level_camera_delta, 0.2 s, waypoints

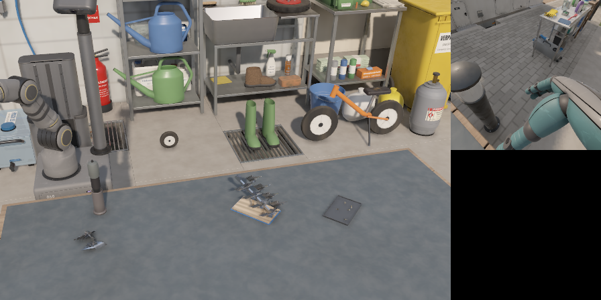R -794 792 1052, 45 83 -33, -85 28 -45, 81, tips 13 -11 103, 18 89 104, 4 90 105. Base. Camera 1843, 1 52 86, 100 -1 0

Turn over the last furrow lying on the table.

R517512506488481499500t500500500i500500500m500500501 B500500500
